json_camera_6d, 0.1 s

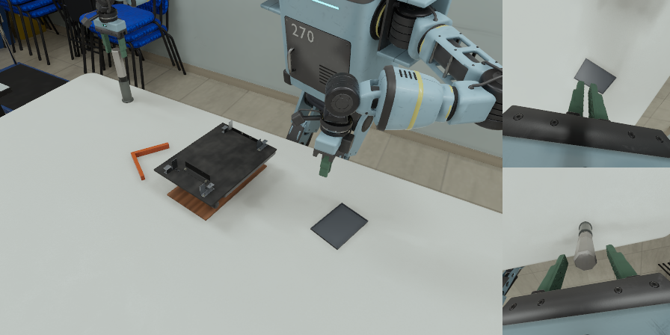R -511 -439 1384, -3 74 67, -88 -34 34, 66. L 181 5 892, -3 75 66, 48 -57 67, 9. Base. Camera 826, 3 -74 -67
{"right": {"position": [-0.511, -0.439, 1.384], "rotation": [-0.480, 0.581, -0.657, -0.877, -0.345, 0.335], "gripper": 0.066}, "left": {"position": [0.181, 0.005, 0.892], "rotation": [-0.879, -0.336, 0.338, 0.475, -0.574, 0.667], "gripper": 0.009}, "base": [0.000, 0.000, 0.000]}

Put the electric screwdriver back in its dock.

{"right": {"position": [-0.510, -0.465, 1.360], "rotation": [-0.480, 0.581, -0.657, -0.877, -0.344, 0.336], "gripper": 0.066}, "left": {"position": [0.181, 0.005, 0.892], "rotation": [-0.879, -0.336, 0.338, 0.475, -0.574, 0.667], "gripper": 0.010}, "base": [0.000, 0.000, 0.000]}
